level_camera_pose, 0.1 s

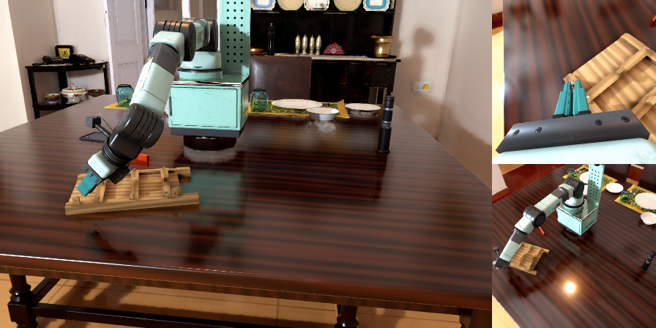R -360 363 869, -66 71 23, 29 -5 96, 6. Camera 429, 0 33 94, 100 -1 0
R410591467434571523529495596006

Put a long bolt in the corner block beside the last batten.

R409591468434571523529495596000
